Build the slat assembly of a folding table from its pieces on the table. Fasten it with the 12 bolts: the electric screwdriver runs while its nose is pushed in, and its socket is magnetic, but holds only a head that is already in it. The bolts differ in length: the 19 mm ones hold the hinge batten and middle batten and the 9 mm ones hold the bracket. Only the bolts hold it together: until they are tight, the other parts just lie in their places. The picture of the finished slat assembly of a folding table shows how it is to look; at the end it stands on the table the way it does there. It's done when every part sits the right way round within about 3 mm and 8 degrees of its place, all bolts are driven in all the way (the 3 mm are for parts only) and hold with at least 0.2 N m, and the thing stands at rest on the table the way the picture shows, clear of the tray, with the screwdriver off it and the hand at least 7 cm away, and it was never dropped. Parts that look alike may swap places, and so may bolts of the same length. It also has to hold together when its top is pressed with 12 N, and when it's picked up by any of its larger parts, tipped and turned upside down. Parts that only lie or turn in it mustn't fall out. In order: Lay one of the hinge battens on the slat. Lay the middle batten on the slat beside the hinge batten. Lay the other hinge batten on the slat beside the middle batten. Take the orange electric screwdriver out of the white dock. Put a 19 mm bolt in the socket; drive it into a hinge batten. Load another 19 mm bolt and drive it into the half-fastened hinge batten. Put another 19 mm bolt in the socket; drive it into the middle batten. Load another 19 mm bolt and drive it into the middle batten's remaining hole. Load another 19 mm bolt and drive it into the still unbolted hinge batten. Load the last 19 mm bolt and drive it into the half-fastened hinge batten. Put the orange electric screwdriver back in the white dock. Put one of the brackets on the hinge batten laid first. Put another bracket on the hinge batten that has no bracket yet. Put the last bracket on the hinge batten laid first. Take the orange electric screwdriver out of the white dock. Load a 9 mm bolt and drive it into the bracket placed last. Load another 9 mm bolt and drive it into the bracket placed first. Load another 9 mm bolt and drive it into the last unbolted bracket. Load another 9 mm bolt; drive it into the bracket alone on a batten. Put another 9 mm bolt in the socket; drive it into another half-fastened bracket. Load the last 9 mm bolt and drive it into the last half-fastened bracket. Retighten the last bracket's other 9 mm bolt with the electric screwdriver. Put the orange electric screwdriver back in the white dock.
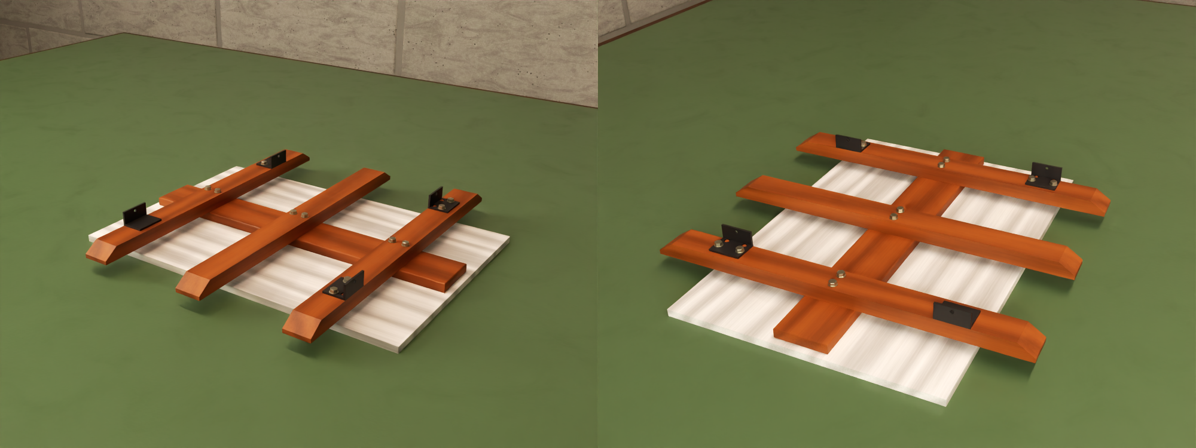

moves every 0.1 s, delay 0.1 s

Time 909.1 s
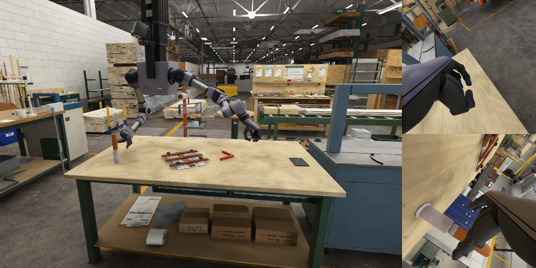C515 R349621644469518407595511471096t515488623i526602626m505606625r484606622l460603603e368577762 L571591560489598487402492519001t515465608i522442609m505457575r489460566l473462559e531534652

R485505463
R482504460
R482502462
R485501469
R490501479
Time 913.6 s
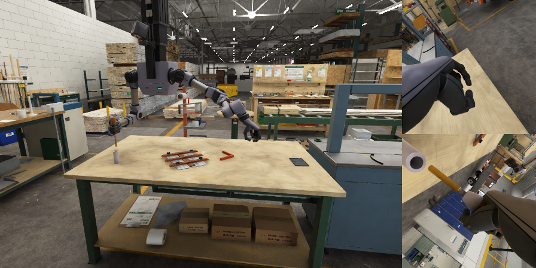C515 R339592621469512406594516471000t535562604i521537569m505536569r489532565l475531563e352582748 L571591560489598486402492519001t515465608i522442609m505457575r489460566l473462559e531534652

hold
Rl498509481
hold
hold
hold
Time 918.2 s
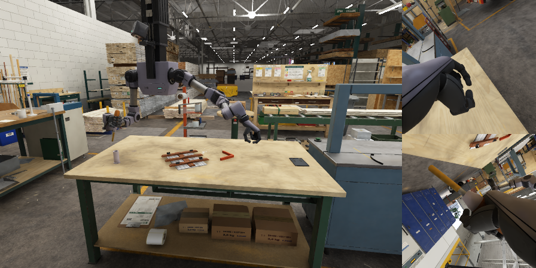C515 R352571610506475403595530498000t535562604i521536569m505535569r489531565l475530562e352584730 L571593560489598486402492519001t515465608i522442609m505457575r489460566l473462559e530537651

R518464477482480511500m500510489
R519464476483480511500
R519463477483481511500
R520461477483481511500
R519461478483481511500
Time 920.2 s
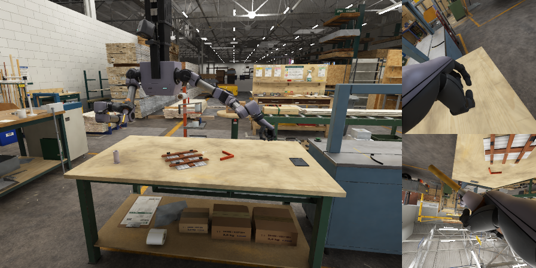C515 R400536579574444463567568531000t535562604i521537569m505536569r489531565l475529562e360571666 L601593574491598485400492505001t515465608i522442609m505457575r489460566l473462559e545537658

B521550579
B522551581
B521550579
B520547575
B518544571
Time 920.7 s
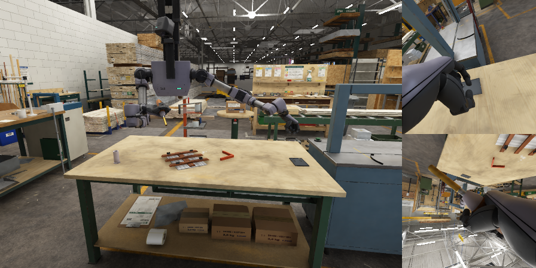C515 R459536563581443485556567548000t535562604i521537569m505536569r489531565l475529562e396571636 L654593614495598483403491478001t515465608i522442609m505457575r489460566l473462559e576537678

Rm500510488 B516538561
B514531550
B511524538
L499501499 B506512524
B502503511
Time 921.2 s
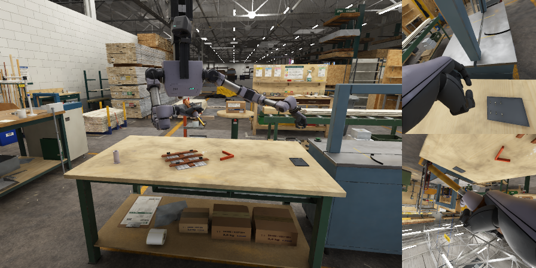C515 R501536562582443501546567558000t535562604i521537569m505536569r489531565l475529562e428571621 L683593648499598482409492460001t515465608i522442609m505457575r489460566l473462559e596537699

hold
hold
hold
hold
hold
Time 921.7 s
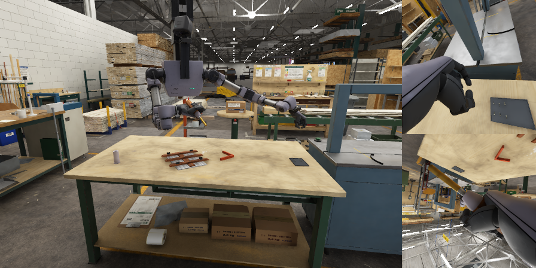C515 R502536563582443501545567558000t535562604i521537569m505535569r489531565l475529562e430571620 L683593650499598483409492459001t515465608i522442609m505457575r489460566l473462559e596537701

hold
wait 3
Rr499511488
hold
R500503500 L500504500
R500509500e500510500 L500510500e500510500
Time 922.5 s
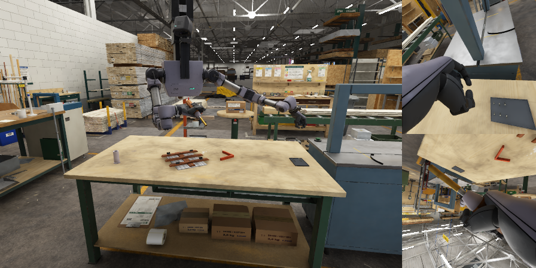C515 R502536563583444501545567558000t535562604i521537569m505536569r489531565l475529562e430571620 L683593650499598483409492459001t515465608i522442609m505457575r489460566l473462559e596537701

R500516500m500510489e500518500 L500516500e501517501
R500521500e500524499 L500521500e501522501
R501525500e500527499 L500526500e500526500
R501530499e500531499 L500531499e500532500
R500533500e500536499 L500534500e501535500
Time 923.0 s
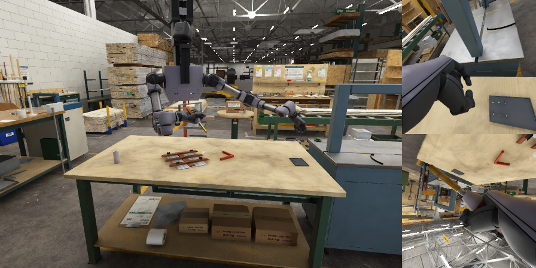C515 R502547563583444501545567558000t535562604i521537569m505536569r489531565l475529562e430579620 L683604651499598483409492459001t515465608i522442609m505457575r489460566l473462559e596546701

R500535500e500541498 L500536499e502538502
R500536500e501545497 L500538499e503540503
R500535499e502548495 L500536500e505541505
R500534499e502551494 L501534500e507541507
R501531499r499511487e503552492 L501532499e508540509
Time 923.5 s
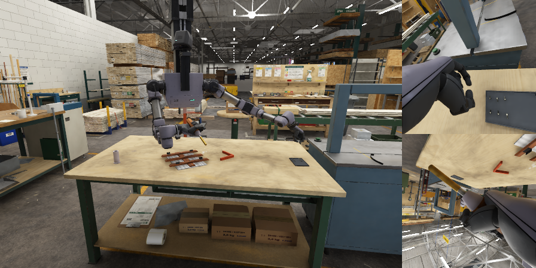C515 R502565563582443501546567558000t535562604i521537569m505536569r489531565l475529562e429593622 L683622651499598482409492459001t515465608i522442609m505457575r489460566l473462559e594562699

R501527499e504551492 L501528499e509538510
R501520499e504548491 L501521499e511533511
R501515499e504543491 L502515498e511527511
R500508500e503535491 L502509499e510521510
Re503526492 L501504499e509513509
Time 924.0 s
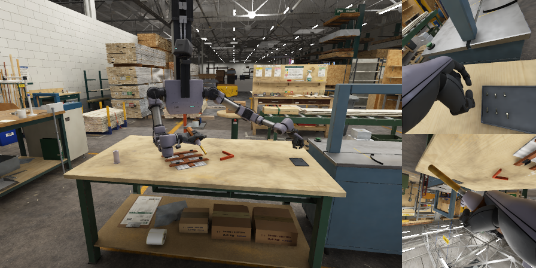C515 R502577563582443501545567558000t535562604i521537569m505536569r489531565l475529562e429605622 L683634651499598482409492459001t515465608i522442609m505457575r489460566l473462559e594575699

Re503517494 Le507507507
R501499499
hold
hold
hold
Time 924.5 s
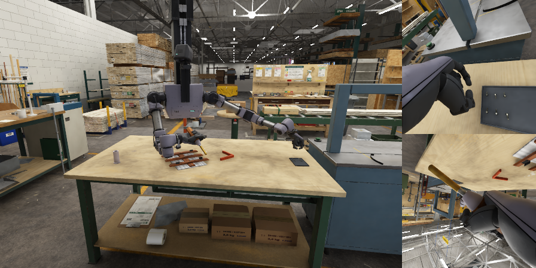C515 R502577563583444501545568558000t535562604i521537569m505536569r489531565l475529562e430612620 L683634650499598483409492459001t515465608i522442609m505457575r489460566l473462559e596578701

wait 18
Ri501509487
hold
hold
hold
hold
hold
hold
hold
hold
Ri501510488
hold
hold
hold
hold
hold
hold
hold
hold
hold
hold
hold
hold
Rl498510482
hold
hold
hold
hold
hold
hold
hold
Rm500510488
hold
hold
hold
hold
hold
hold
hold
hold
hold
hold
hold
hold
Rm500510489
hold
hold
hold
hold
hold
hold
Rl498510483
hold
hold
hold
L497502497501500501500t500503500i500497500
L493505492502501502500t500507500i500493500
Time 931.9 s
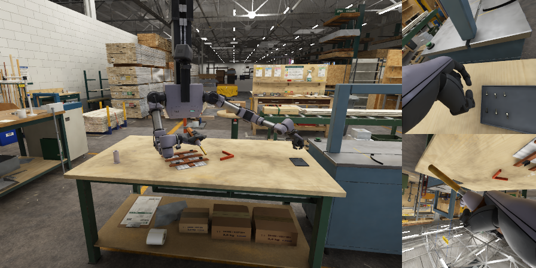C515 R502577563583444501545567558000t535562604i521537569m505536569r489531565l475529562e430612620 L683635650499598483409492459001t515465608i522442609m505457575r489460566l473462559e596578701

L490507487503502503500t500510501i501490500
L488508486504502504500t500511501i501489500
L489507487504501504500t501510499i501489500
L490507487504501504500t500512502i501489502
L489508486505502504500t500512506i501489507
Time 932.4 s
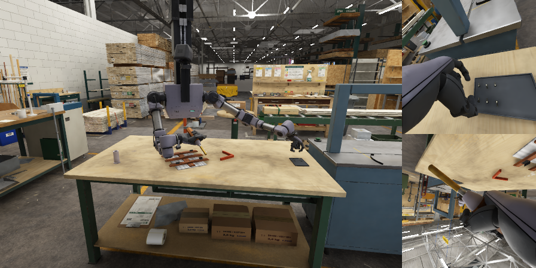C515 R502577563582443501545567558000t535562604i521537569m505536569r489531565l475529562e430612620 L678638645492599488409488460022t516479608i523427610m505457575r489460566l473462559e594584694

L489508485504502504500t500512511i501491510
L491510488503501503500t500508509i501493509
L495514494502501502500i500496505
L498516498
L500514499501500500500
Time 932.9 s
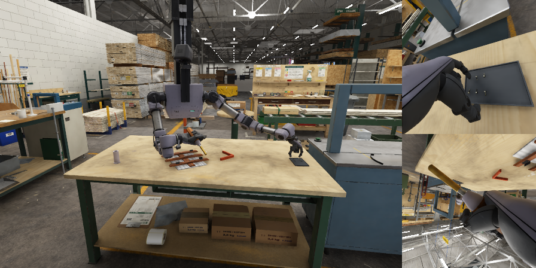C515 R502577563582443501545567558000t535562604i521537569m505536569r489531565l475529562e430612620 L674644640487599494409485462043t515493620i524414621m505457575r489460566l473462559e590589683

L502509498
L503504495
Ri501510489 L503501493
L503500493
L501500493
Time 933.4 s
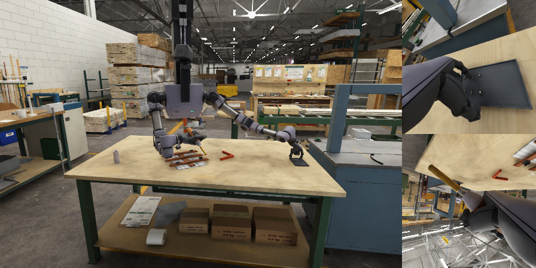C515 R502577563582443501545567558000t535562604i521537569m505536569r489531565l475529562e430612620 L675647638487599495409486462043t515493620i524413622m505457575r489460566l473462559e589590677

L500499493
L499499493
L498499493
Ri501510488 L497499494
L497499494
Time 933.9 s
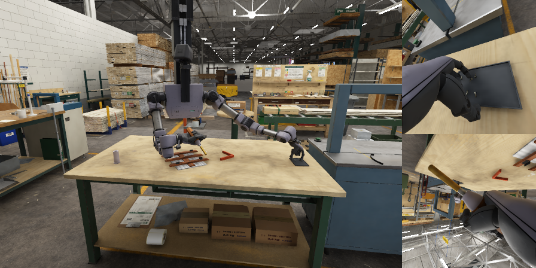C515 R502577563582443501545567558000t535562604i521537569m505536569r489531565l475529562e430612620 L674647634487599495409486462043t515493620i524413622m505457575r489460566l473462559e588589672

L496499494
L495500494
Rl498510482 L496501496
L497501497
L498498498
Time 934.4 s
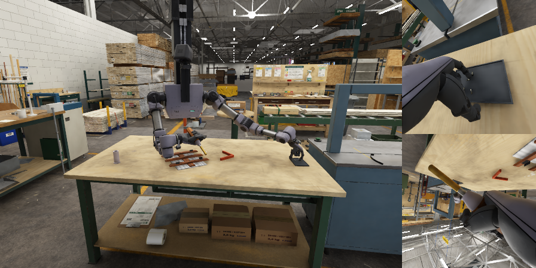C515 R502577563583444501545567558000t535562604i521537569m505536569r489531565l475529562e430612620 L672647632487599495409486462043t515493620i524413622m505457575r489460566l473462559e587590671

L499494499i500501500
L500490501t500496495i500504495
L501487502499500500500t500493490i499508490
L503489505498500498500t500490489i499509489
L507495509496500497500t500490493i499509493
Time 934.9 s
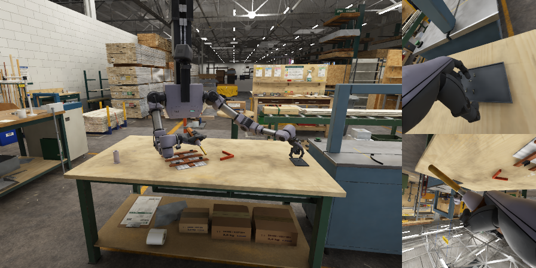C515 R502577563583444501545567558000t535562604i521537569m505536569r489531565l475529562e430612620 L672643632487599494409486462034t515487613i524421614m505457575r489460566l473462559e588590674

L510500513495499496500t500490497i499509497
L511501514494499495500t500490499i499510499
L512501513494499495500t500490500i499511500
L512502512495499495500t500492500i499511500
L508502508496500497500i500505500
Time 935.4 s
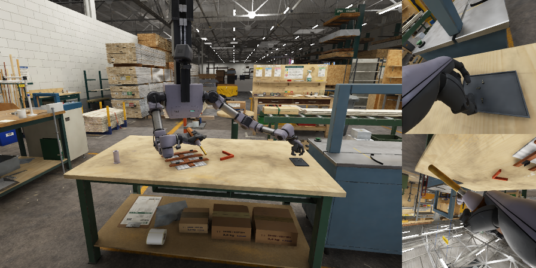C515 R502577563583444501545567558000t535562604i521537569m505536569r489531565l475529562e430612620 L678642638495599485408490462011t515472609i522436610m505457575r489460566l473462559e590589686

L504501504498500498500t500496500i500504500
Li500501500
Lt500500498i499508497m500500498r500500499l500500499
Lt502490493i499515491m500500497r500500497l500500497
Rr499511486 Lt503483490i499519488m500500497
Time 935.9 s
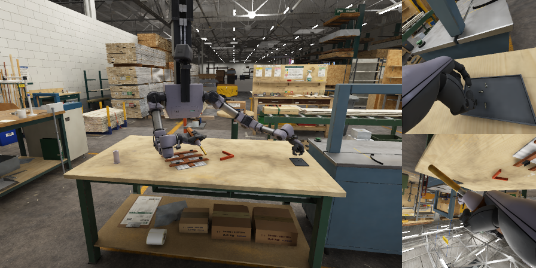C515 R502577563583444501545567558000t535562604i521537569m505536569r489531565l475529562e430612620 L679643640498598483408492462001t516467608i522445608m505457574r489460565l473462559e591588689

Lt499500502i500494504m500500501r500500501l500500501
Lt499503504i501491505
hold
Lm500500501r500500501
Rr499511487
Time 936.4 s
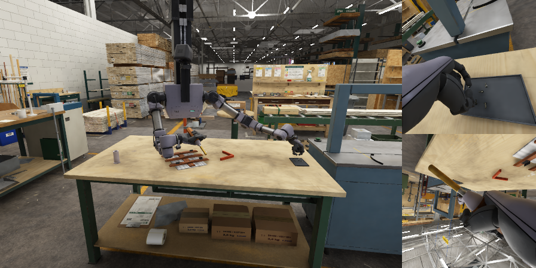C515 R502577563583444501545567558000t535562604i521537569m505536569r489531564l475529562e430612620 L679643640498598483408492462000t515465608i522442609m505457574r489460566l473462559e591588689

hold
hold
hold
hold
hold
hold
hold
hold
hold
hold
hold
hold
Ri501509487
hold
hold
hold
hold
hold
hold
Rl498510483
Ri501510488
hold
Rr499511488
hold
hold
hold
hold
hold
hold
hold
hold
hold
hold
hold
hold
hold
hold
hold
hold
Rr499511487
hold
hold
hold
hold
hold
hold
hold
hold
hold
hold
hold
hold
hold
hold
hold
hold
hold
hold
hold
hold
hold
hold
hold
hold
hold
hold
hold
hold
Rm500510488
hold
hold
hold
hold
Rl498510482
hold
hold
hold
hold
hold
Ri501510489
Rm500510489
hold
hold
hold
hold
hold
Ri501510488
hold
hold
hold
hold
hold
hold
hold
hold
hold
hold
hold
hold
hold
hold
hold
hold
hold
hold
hold
hold
hold
Rl498510483
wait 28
L500500499
L500504495500503500500
Ri501509487 L500510491500506500500
L500514489499507500500
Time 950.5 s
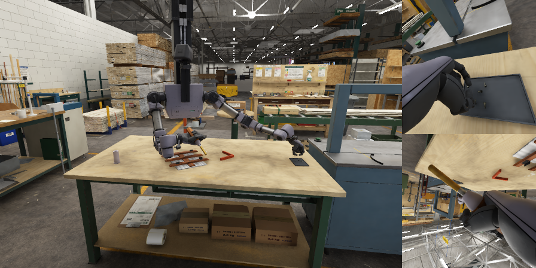C515 R502577563583444501545567558000t535562604i521537569m505536569r489531565l475529562e430612620 L679644639498599483407492464001t515465608i522442609m505457574r489460566l473462559e591589688

L501515492500506500500
L501513496500504500500
L501509499
L501506500
Rl498510482 L500505499
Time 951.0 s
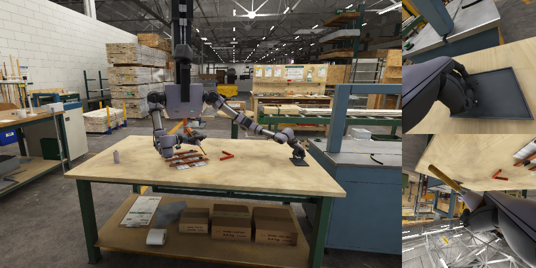C515 R502577563583444501545567558000t535562604i521537568m505536569r489531565l475529562e430612620 L680650636496598483405491471001t515465608i522442609m505457574r489460566l473462559e589591683

L500504499
hold
Ri501510488
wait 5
L500501500
L500502500
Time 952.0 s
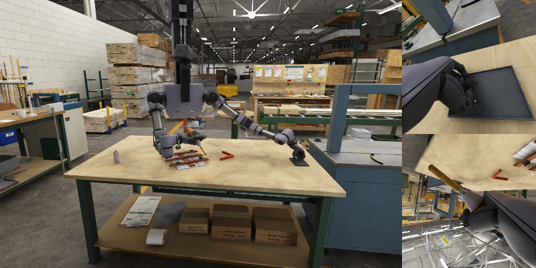C515 R502577563583444501545567558000t535562604i521537569m505536569r489531565l475529562e430612620 L680651636496598483405491471001t515465608i522442609m505457574r489460566l473462559e588591682

hold
L500501499
hold
L500501500
hold
Li500499501
hold
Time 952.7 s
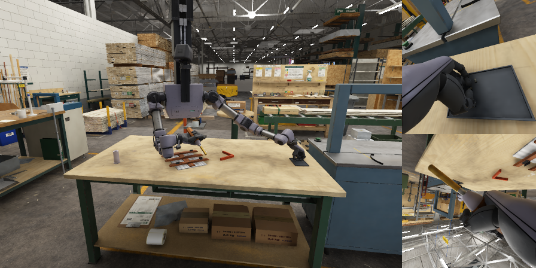C515 R502577563583444501545567558000t535562604i521537569m505536569r489531565l475529562e430612620 L680652636496598483405491471000t515465608i522442609m505457574r489460566l473462559e588591681

Lt500498500i500501501
Lt500497499i500501500
Lt501497499i500502499m500500497r500500498l500500498
Lt501497499i500502499r500500497
Lm500500497r500500497l500500497
Lm500500497r500500497
Lt500499500i500501500m500500497r500500497l500500498
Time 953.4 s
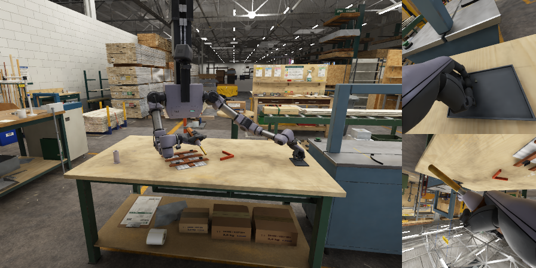C515 R502577563583444501545567558000t535562604i521537569m505536569r489531565l475529562e430612620 L680652636496598483405491471000t516461607i522445608m505457570r489460562l473462556e588591681

Lt500499500m500500497l500499498
Lt500498500i500501500m500500497r500499498
Rl498510483 Li500501500m500499498l500499498
Li500501500r500499499
Lr500499499
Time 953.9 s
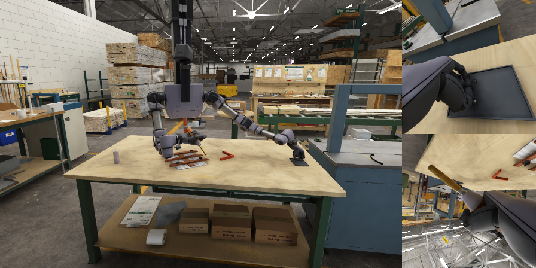C515 R502577563583444501545567558000t535562604i521537569m505536569r489531565l475529562e430612620 L680652636496598483405491471000t516459607i522446608m505456566r488459560l473461554e588591681

Lt500499500i500502500
hold
Lt500498499
hold
hold
Li500502499
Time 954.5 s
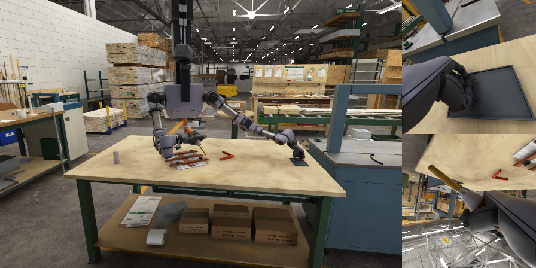C515 R502577563583444501545567558000t535562604i521537569m505536569r489531565l475529562e430612620 L680652636496598483405491471000t516459608i521447609m505456566r488458559l473461553e588591681

Lt501495498i500504498
Lt501492496i499507496m500500499r500500499
Lt501491495i499508495m500500498l500499499
Lr500499498l500499498
Lt502491495m500500498
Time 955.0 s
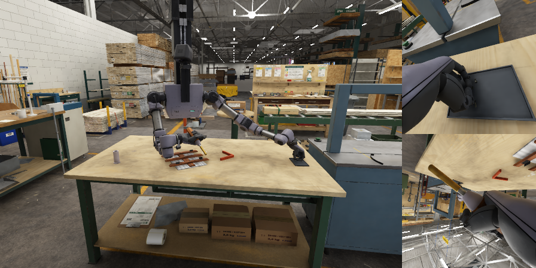C515 R502577563583444501545567558000t535562604i521537569m505536569r489531565l475529562e430612620 L680652636496598483405491471000t516459608i521447609m505456565r488458558l473461553e588591681

Lr500499498
hold
Lm500499499
L500499500
L500496500
L500492500
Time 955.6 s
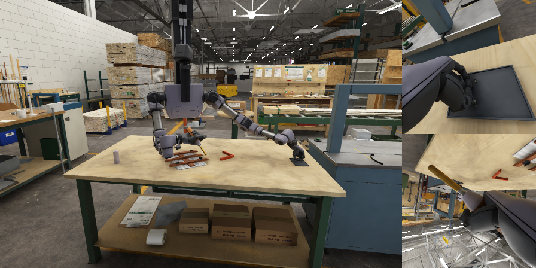C515 R502577563583444501545567558000t535562604i521537569m505536569r489531565l475529562e430612620 L680652636496598483405491471000t515459608i521447609m505455563r488457556l472460551e588591681

L500489499
L500491499
hold
L500499500
hold
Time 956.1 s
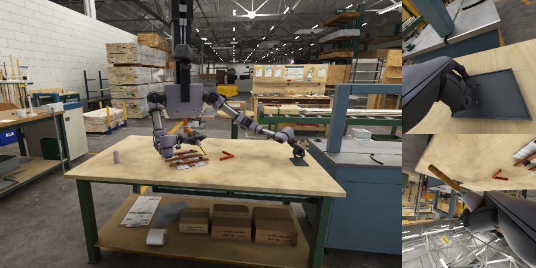C515 R502577563583444501545567558000t535562604i521537569m505536569r489531565l475529562e430612620 L680648636496598483405491471000t515459608i521447609m505455563r488457556l472460551e589590684

hold
Ri501510489
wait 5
Lt503491495
Ri501510488
hold
hold
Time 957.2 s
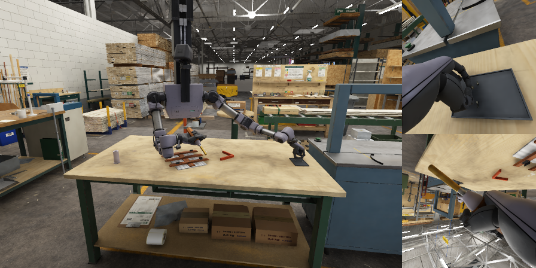C515 R502577563583444501545567558000t535562604i521537569m505536569r489531565l475529562e430612620 L680648636496598483405491471000t515459608i521447609m505455563r488457556l472460551e589590684

hold
hold
hold
L500503500
L500508500
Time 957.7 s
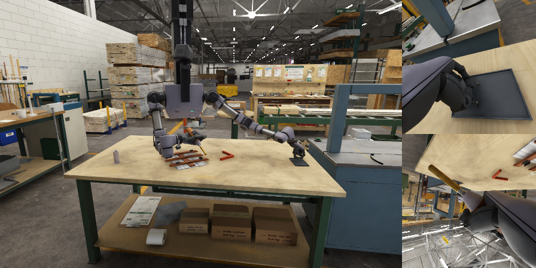C515 R502577563583444501545567558000t535562604i521537569m505536569r489531565l475529562e430612620 L680648636496598483405491471000t516459608i521447609m505455563r488457556l472460551e589590684

L499509500
L499508499
hold
Rl498510482 L500502499t502492496
Lt501496498i500504498
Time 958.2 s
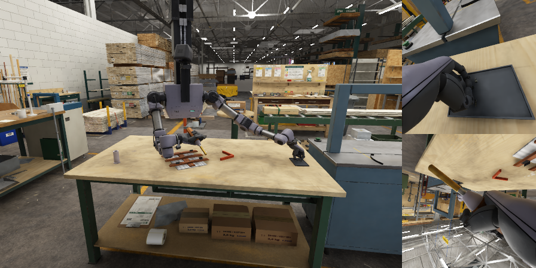C515 R502577563583444501545567558000t535562604i521537569m505536569r489531565l475529562e430612620 L679652636496598483405491471000t516459608i521447609m505455563r488457556l472460551e588591682

Lt500501500i500499500
hold
Lt500501500
Lt500505500i500496500m500501504r500502504l500501503
Li500496501m500502507r500501505l500501504
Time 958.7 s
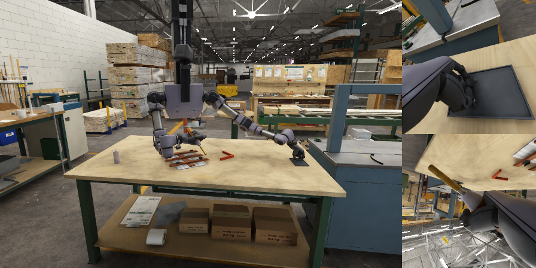C515 R502577563583444501545567558000t535562604i521537569m505536569r489531565l475529562e430612620 L679652636496598483405491471000t516460608i522446609m505455563r488457556l472460551e588591682

Lm500502507r500501506l500501505
Lt500502501m500500506r500501506l500501505
L500498499m500500505
L501494499m500500503r500501503
L501490500
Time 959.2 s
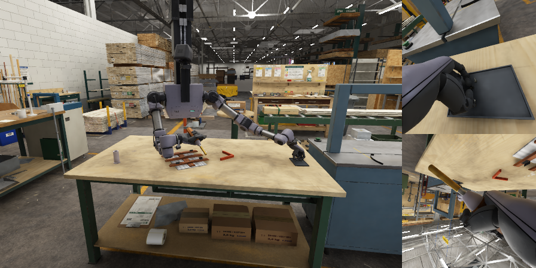C515 R502577563583444501545567558000t535562604i521537569m505536569r489531565l475529562e430612620 L679652636496598483405491471001t516465608i522442610m505456572r489460564l473462558e588591682

L501487500m500500501r500500501l500500501
L500487501
L500488500
L500491500
hold
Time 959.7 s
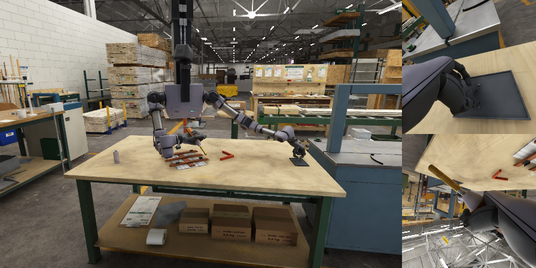C515 R502577563583444501545567558000t535562604i521537569m505536569r489531565l475529562e430612620 L680646636496598483405491471001t516465609i522442610m505457574r489460566l473462559e590590685

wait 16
Rl498510483
hold
hold
hold
hold
hold
hold
hold
hold
hold
hold
hold
Ri501509487
hold
hold
hold
hold
hold
hold
hold
hold
Ri501510488
hold
L500502499500499500500
L500506498500496500500
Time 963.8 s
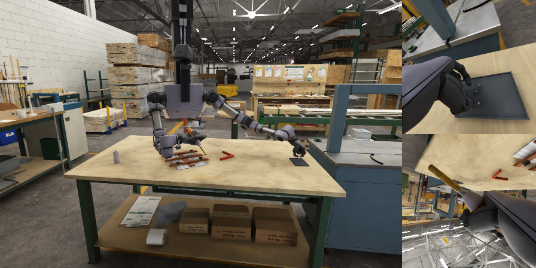C515 R502577563583444501545567558000t535562604i521537569m505536569r489531565l475529562e430612620 L680645636496598483405491471001t516465609i522442610m505457574r489460566l473462559e590589685

L500510497500494500500
L499511497500495500500
L499511498500497500500
L500509499
L500506500
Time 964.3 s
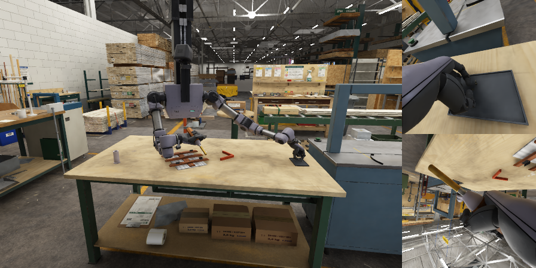C515 R502577563583444501545567558000t535562604i521537569m505536569r489531565l475529562e430612620 L680650635497598482407491464001t516465609i522442610m505457574r489460566l473462559e588591680

L500505500
L500504500
L500502500
hold
hold
hold
